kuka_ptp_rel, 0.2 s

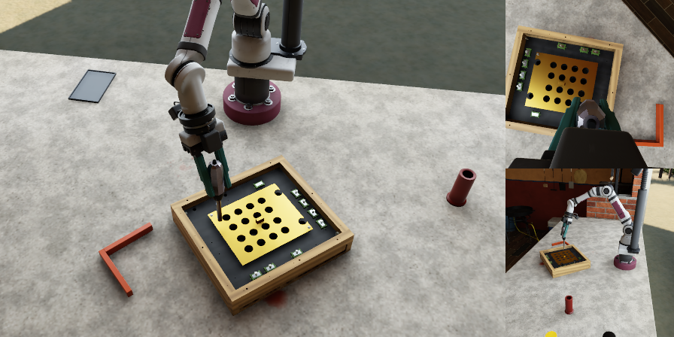R joints 7 30 90 4 59 -80, 487 3 196, 23 25 -94, 71 -71 -1, 29. Camera 1135 169 966, -67 -10 -73, -15 99 0

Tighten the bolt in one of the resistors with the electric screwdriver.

PTP_REL {A1 -3.82, A2 4.85, A3 -9.46, A4 -3.23, A5 3.80, A6 4.92}
GRIP(0.0)
